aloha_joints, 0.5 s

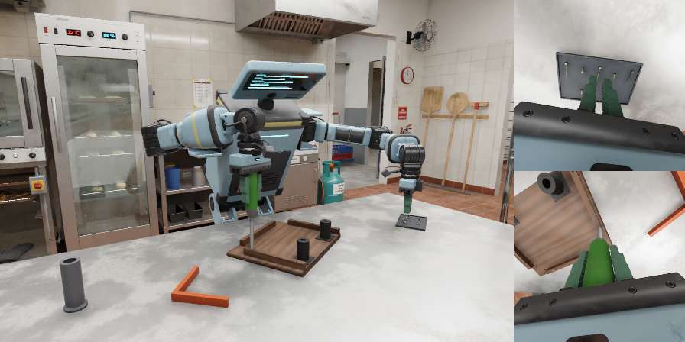R joints 122 47 -80 90 91 -101 25, 563 -288 187, 1 0 -100, 32 -95 0, 34. L joints 109 55 -85 88 83 -85 60, 559 363 49, 0 0 -100, -44 90 0, 11. Torso joints 355. Base. Camera 1323 -665 421, -87 45 -19, 46 89 -1
[1.907, 0.952, -1.484, 1.532, 1.455, -1.487, 1.040, 0.10, 2.128, 0.814, -1.393, 1.573, 1.580, -1.761, 0.436, 0.31, 0.355, 0.000, 0.000, 0.000]

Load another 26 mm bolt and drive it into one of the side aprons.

[1.908, 0.951, -1.484, 1.530, 1.455, -1.488, 1.040, 0.10, 2.120, 0.818, -1.396, 1.576, 1.578, -1.756, 0.435, 0.21, 0.354, 0.000, 0.000, 0.000]
